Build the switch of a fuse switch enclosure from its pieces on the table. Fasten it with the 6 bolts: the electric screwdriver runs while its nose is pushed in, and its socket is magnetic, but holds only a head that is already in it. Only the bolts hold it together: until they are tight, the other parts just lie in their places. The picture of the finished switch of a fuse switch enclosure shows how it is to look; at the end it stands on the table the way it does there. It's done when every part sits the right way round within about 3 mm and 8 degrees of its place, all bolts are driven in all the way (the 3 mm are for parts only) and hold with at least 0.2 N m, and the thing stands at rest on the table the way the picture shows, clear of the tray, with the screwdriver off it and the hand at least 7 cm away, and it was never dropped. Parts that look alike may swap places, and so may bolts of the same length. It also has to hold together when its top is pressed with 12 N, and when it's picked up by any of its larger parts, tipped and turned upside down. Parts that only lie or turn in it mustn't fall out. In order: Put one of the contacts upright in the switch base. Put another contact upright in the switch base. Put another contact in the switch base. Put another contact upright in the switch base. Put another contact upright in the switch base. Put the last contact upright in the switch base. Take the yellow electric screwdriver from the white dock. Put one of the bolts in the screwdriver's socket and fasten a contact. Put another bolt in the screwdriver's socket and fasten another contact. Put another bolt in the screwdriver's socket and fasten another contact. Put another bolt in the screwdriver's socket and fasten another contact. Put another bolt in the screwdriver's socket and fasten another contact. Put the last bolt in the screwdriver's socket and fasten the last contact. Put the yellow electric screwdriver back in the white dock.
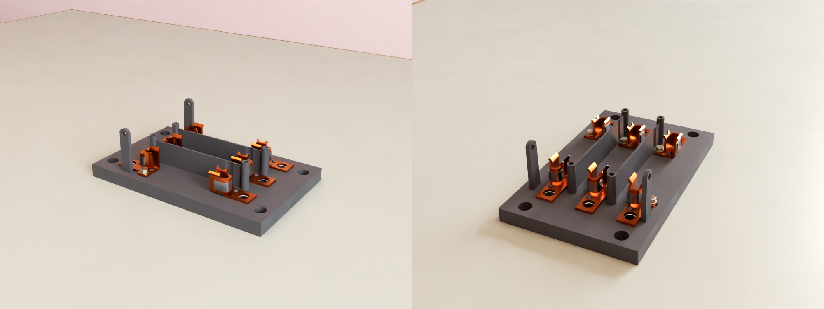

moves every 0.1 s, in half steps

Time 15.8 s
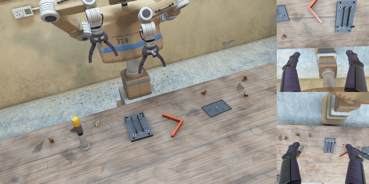C536 R435652547500600499596500528126t500426646i500574647e382583554 L500679548500600501404500472126t500575646i500426647e543598580

R502498503 L502498503
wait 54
L503500505500496500500t500488500i500512500
L509504506497486499500e505494504
L517510508496472498500t500490499i500511499e511488509
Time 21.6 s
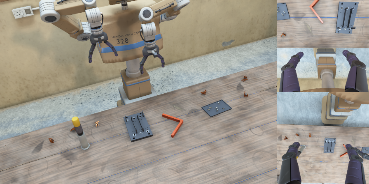C536 R435652547500600499596500528126t500426646i500574647e382583554 L501680548500600500406500466110t500563646i500437647e544597580

L528514510496460498500t500493499i500510499e517490508
L538520513494444499500t500494500i500512500e529500504
L546528518493430497500t500494500i500512500e535502505
L549534520492422498500t500494500i500513500
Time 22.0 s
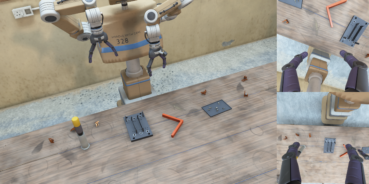C536 R435653547500600499596500528126t500426646i500574647e382583554 L509685550503600496429500430088t500555646i500451646e549596581

L552532520492420498500t500493500i500512500
L552534520490418500500t500492500i500512500
L552534520489418498500t500492500i500512500e536520500
L549534520488420501500t500492500i500512500e526506507
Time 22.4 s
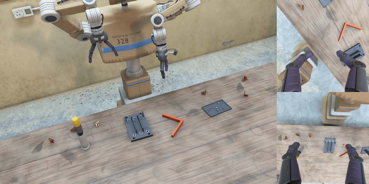C536 R435652547500600499596500528126t500426646i500574647e382584554 L520693554507599492479493402064t500546646i500466647e558601581

L547530519488426501500t500492500i500512500
L548528518487426502500t500490500i500505500
L551530519488422503500t500488500i500505500
L553534517486420505500t500488500e534524504
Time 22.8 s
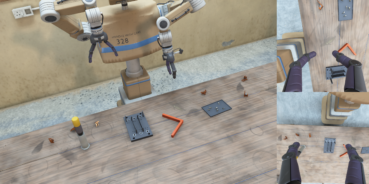C536 R435652547500600499596500528126t500426646i500574647e382584554 L530699557511599488533485407042t500532646i500474647e565604582

L552536520484420506500t500499500i500502500
L549534520483422504500t500495499i500511498
L548530518484428506500t500488496i500520493
L547528516483428507500t500482495i500525490
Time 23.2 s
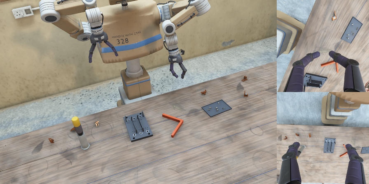C536 R435652547500600499596500528126t500426646i500574647e382584554 L541707560515597483577478440016t500522644i500489642e572609584

L549532520481424508500t500500501i500491502
L549532520481424508500i500483506e531528510
L554534519480420509500
L553532517479422512500t500502501
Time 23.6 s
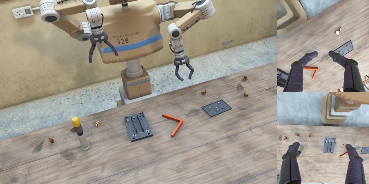C536 R436652547500600499596500528126t500426646i500574647e382584554 L552714564519596479598479493030t500525646i500478646e579615586

L548530518479428512500
L546530518479430512500e531528518
L547532519477426513500
L547530519476426514500
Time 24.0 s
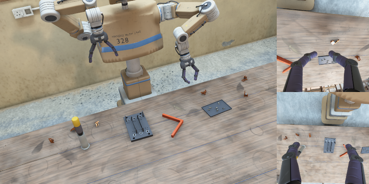C536 R436652547500600499596500528126t500426646i500574647e382583554 L561720567522594475591489539031t500524646i500476647e586622590

L548530521476426514500
L547532516476428514500
L541536511477438513500
L535538505482450510500
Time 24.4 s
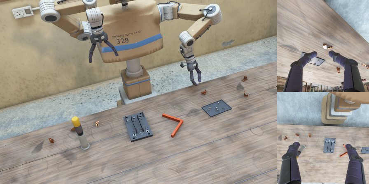C536 R436652547500600499596500528126t500426646i500574647e382583554 L571729570526592472557509581032t500524646i500476647e594630597

L524532500487468506500e520538525
Re503502501 L516524499493484504500
L509516499e512528518
Re504506502 L502510499
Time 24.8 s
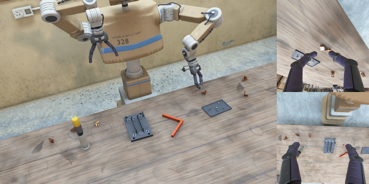C536 R436653547500600499596500528126t500426646i500574647e382584555 L575734569527592471548513587032t500524646i500476647e597637602

Le502508503
L497496499
hold
hold
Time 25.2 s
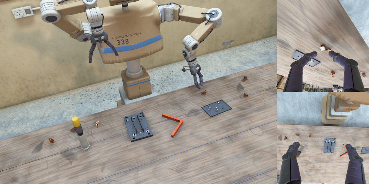C536 R436652547500600499596500528126t500426646i500574647e382584555 L575734569527592471548514587032t500524646i500476647e598638602

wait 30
L499498503499498498500
L499506503496500491500
L501514502493502486500
R497498502 L502524499492504481500
